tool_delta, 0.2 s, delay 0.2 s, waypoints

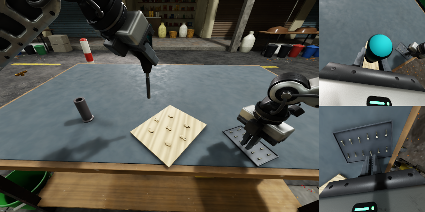R 292 343 242, 1 100 0, 38 0 -92, 7. L -31 96 339, 43 71 56, 79 0 -61, 35. Base. Camera 373, 0 61 80, 100 0 0

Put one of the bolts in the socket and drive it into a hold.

R501500503500500503501 L500500499500500500465 B500500500
